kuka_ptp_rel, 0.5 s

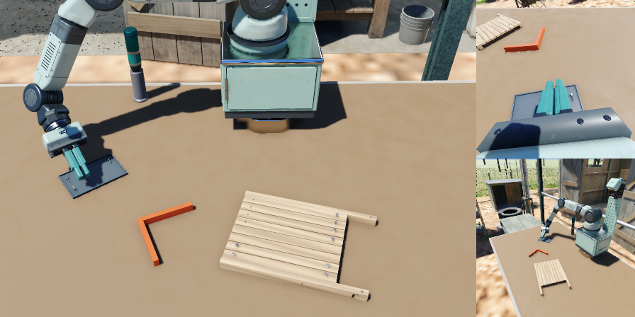R joints 82 79 10 71 47 68 34, 294 -468 45, 71 49 -51, 57 -82 0, 6. Camera 1209 -91 915, -74 0 -67, 1 100 0

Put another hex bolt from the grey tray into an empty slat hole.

PTP_REL {A1 -10.26, A2 -14.83, A3 -1.42, A4 17.10, A5 -6.87, A6 -11.81, A7 0.73}
GRIP(0.0)
